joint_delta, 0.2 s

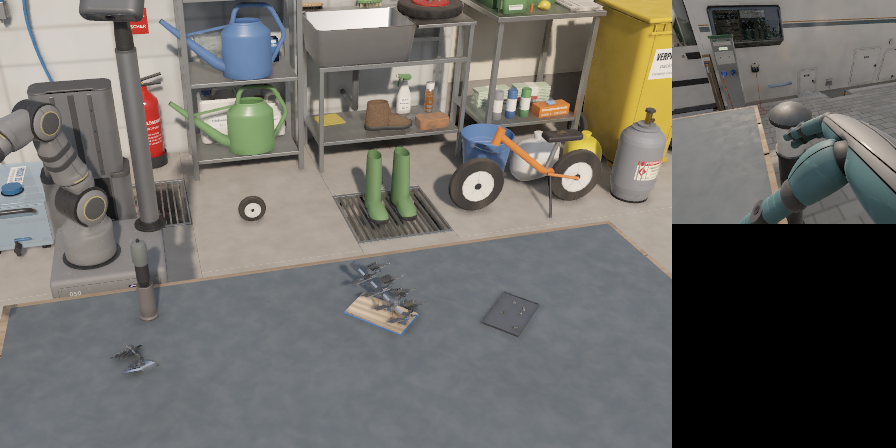R joints 51 10 10 102 63 44 -27, 513 -195 1002, 43 59 -68, 81 -59 0, 81, tips 13 -11 103, 18 89 104, 4 90 105. Torso joints 429. Base. Camera 1741 211 1843, -82 23 -52, 26 97 1

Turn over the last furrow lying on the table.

R525528520527610567306500t500500500i500500500m500500501
